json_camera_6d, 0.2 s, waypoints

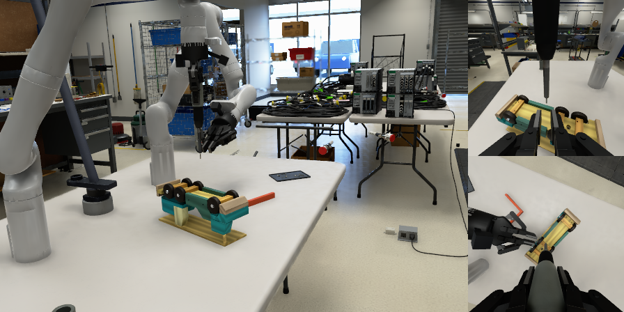R -107 -173 1206, 3 97 24, -4 24 -97, 35. L -76 -32 1299, -35 60 -72, -92 -6 39, 14. Camera 509, -4 -97 -24
{"right": {"position": [-0.107, -0.173, 1.206], "rotation": [0.999, -0.020, -0.042, -0.036, 0.242, -0.970], "gripper": 0.035}, "left": {"position": [-0.076, -0.032, 1.299], "rotation": [-0.188, -0.800, -0.570, -0.918, -0.062, 0.391], "gripper": 0.014}}

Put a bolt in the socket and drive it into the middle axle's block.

{"right": {"position": [-0.108, -0.174, 1.206], "rotation": [0.999, -0.021, -0.041, -0.035, 0.241, -0.970], "gripper": 0.025}, "left": {"position": [-0.051, -0.039, 1.339], "rotation": [-0.174, -0.748, -0.641, -0.925, -0.099, 0.367], "gripper": 0.014}}
